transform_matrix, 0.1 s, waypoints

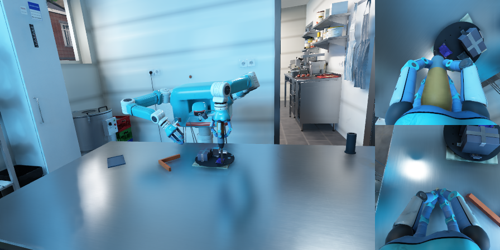R 426 -28 63, 0 66 -75, 75 -50 -44, 0, tips 0 -4 123, 5 0 123, 0 6 124, -7 0 124. L 615 251 168, -2 -5 -100, 0 -100 5, 27, tips 0 22 122, 19 0 122, 0 -18 122, -18 0 122. Base. Camera 1597 447 483, -91 -33 -24, -32 94 -9
right matrix: 0.662 0.749 -0.001 0.426 0.563 -0.497 0.660 -0.028 0.494 -0.437 -0.751 0.063; gripper: 0.000; thumb: 0.000 -0.004 0.123; index: 0.005 0.000 0.123; middle: 0.000 0.006 0.124; ring: -0.007 0.000 0.124
left matrix: 1.000 0.003 -0.016 0.615 0.003 -0.999 -0.045 0.251 -0.016 0.045 -0.999 0.168; gripper: 0.027; thumb: 0.000 0.022 0.122; index: 0.019 0.000 0.122; middle: 0.000 -0.018 0.122; ring: -0.018 0.000 0.122
base: 0.000 0.000 0.000

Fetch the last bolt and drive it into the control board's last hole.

right matrix: 0.662 0.749 -0.001 0.427 0.563 -0.497 0.660 -0.030 0.494 -0.438 -0.751 0.062; thumb: 0.000 0.010 0.114; index: -0.015 0.000 0.109; middle: 0.000 -0.017 0.108; ring: 0.015 0.000 0.109
left matrix: 1.000 0.003 -0.020 0.615 0.002 -0.999 -0.044 0.252 -0.020 0.044 -0.999 0.164; gripper: 0.012; thumb: 0.000 -0.006 0.104; index: -0.023 -0.004 0.080; middle: 0.001 0.021 0.090; ring: 0.021 -0.009 0.091
base: -0.001 0.000 0.000
